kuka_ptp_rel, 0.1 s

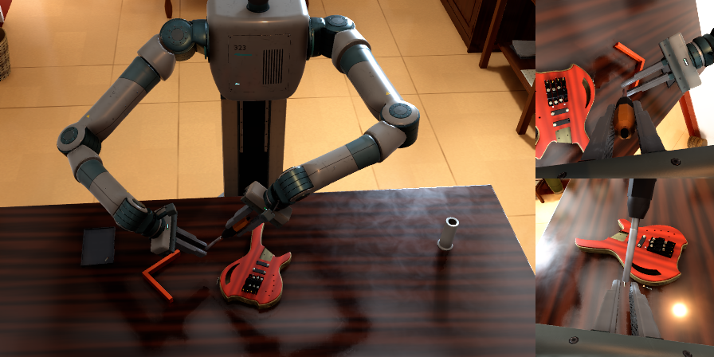R joints 48 47 -54 92 -77 75 -51, 579 -194 103, -12 68 -73, 98 -6 -21, 16. L joints 89 18 -96 84 -61 58 36, 610 -95 224, -20 -57 -80, -26 -75 60, 27. Torso joints 729. Base. Camera 1805 -134 1547, -72 7 -69, 8 100 3

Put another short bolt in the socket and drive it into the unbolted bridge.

R: PTP_REL {A1 0.03, A2 0.02, A3 0.03, A4 -0.06, A5 0.05, A6 0.06, A7 -0.06}
R: GRIP(16.7)
L: GRIP(0.0)
